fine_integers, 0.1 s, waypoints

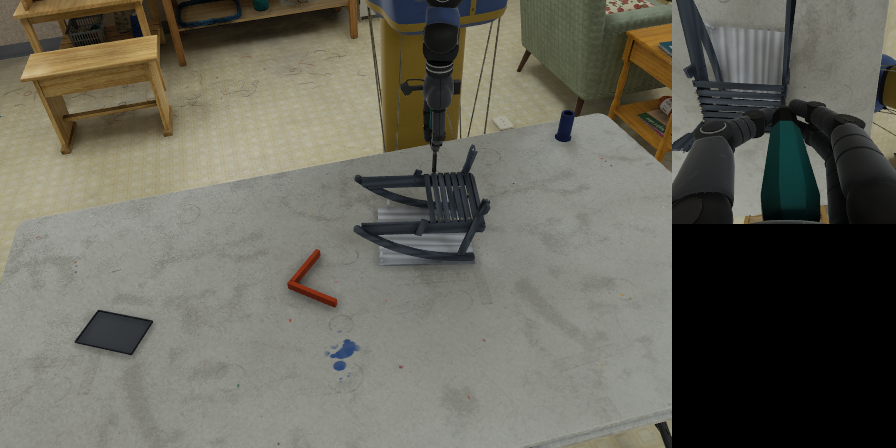R 731 -260 239, -2 0 -100, -97 24 2, 17, tips 0 -23 176, 15 15 177, -15 19 177. Base. Camera 1864 -687 1038, -74 11 -66, 20 98 -7
73095,-26040,23916,19302,-24559,-237,1742,0,-2300,17603,1517,1515,17738,-1517,1869,17707,0,0,0

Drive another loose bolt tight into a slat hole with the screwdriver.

73136,-25844,23916,19317,-24563,-181,261,0,-222,16738,1517,-69,17053,-1517,177,17083,3,-1,5
